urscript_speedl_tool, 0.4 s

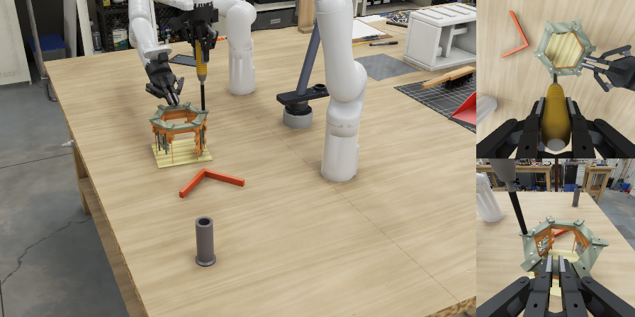R -202 679 1497, 41 40 -82, -89 0 -45, 8. L -105 515 1446, 0 100 -1, -66 0 75, 30. Camera 827, 0 51 86, 100 0 0

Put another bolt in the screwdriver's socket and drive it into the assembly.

speedl(in_tool([0.014, 0.003, -0.006, 0.00, 0.00, 0.00]), a=5) # right
rq_move(228) # right
speedl(in_tool([-0.001, -0.001, -0.059, 0.00, 0.00, 0.00]), a=5) # left
rq_move(255) # left
